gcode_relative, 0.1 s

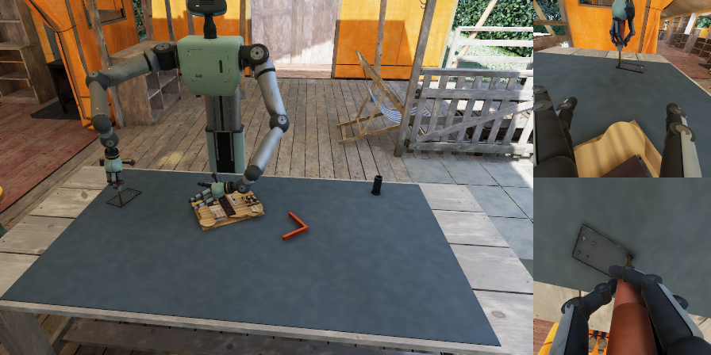R 497 -404 127, -4 -11 -99, 96 28 -7, 24, tips 0 -13 142, 23 -9 143, 0 29 147, -23 -2 145. L 491 -22 93, 0 -98 -21, -100 0 0, 126, tips 0 76 145, 23 -102 130, 0 -74 147, -23 -102 129. Base. Camera 1806 438 987, -85 -8 -52, -9 100 0

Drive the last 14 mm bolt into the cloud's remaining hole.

T1 G91 G1 X0.0 Y1.5 Z-0.1 A-0.1 B-0.1 C-1.3 S9.5
